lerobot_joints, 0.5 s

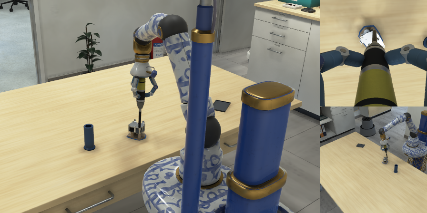R joints -1 27 -18 90 13 73 -78, 507 -72 188, -12 11 -99, 54 84 3, 29, tips 0 -22 132, 23 11 132, -17 11 132. Torso joints 455. Base. Camera -744 821 884, 70 -56 -43, -61 -79 3
{"j1.pos": -1.0, "j2.pos": 26.5, "j3.pos": -17.6, "j4.pos": 89.9, "j5.pos": 12.8, "j6.pos": 73.3, "j7.pos": -77.5, "grip.pos": 20, "thumb_x.pos": 0.0, "thumb_y.pos": -22.1, "thumb_z.pos": 132.1, "index_x.pos": 22.8, "index_y.pos": 11.3, "index_z.pos": 131.8, "middle_x.pos": -16.6, "middle_y.pos": 10.7, "middle_z.pos": 131.9, "t1.pos": 454.8, "forward.pos": 0.0, "left.pos": 0.0, "turn_left.pos": 0.0}

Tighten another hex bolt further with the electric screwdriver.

{"j1.pos": 6.6, "j2.pos": 38.5, "j3.pos": -15.7, "j4.pos": 73.4, "j5.pos": 17.9, "j6.pos": 88.8, "j7.pos": -81.6, "grip.pos": 10, "thumb_x.pos": 0.0, "thumb_y.pos": -7.8, "thumb_z.pos": 122.6, "index_x.pos": 1.0, "index_y.pos": 0.7, "index_z.pos": 116.7, "middle_x.pos": 2.6, "middle_y.pos": -1.1, "middle_z.pos": 115.5, "t1.pos": 454.9, "forward.pos": 0.0, "left.pos": 0.1, "turn_left.pos": 0.0}
